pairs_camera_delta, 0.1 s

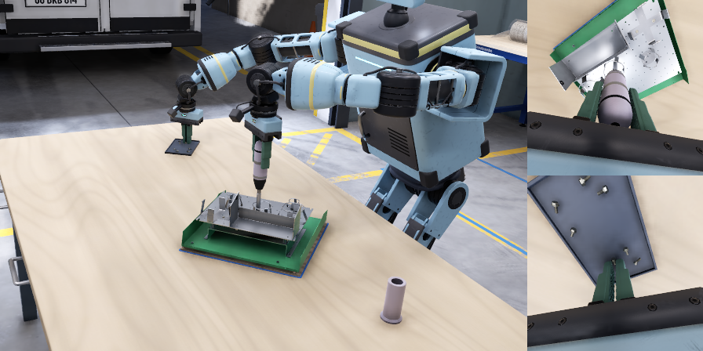R -285 -133 2248, -4 89 45, -95 -17 25, 5. L -7 -37 1505, -5 92 40, -46 -37 81, 36. Base. Camera 1546, 6 -92 -39

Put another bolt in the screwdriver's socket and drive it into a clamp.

R: position x=+0 y=+1 z=-2 grip=+3 | L: position x=+0 y=-1 z=+0 grip=-36
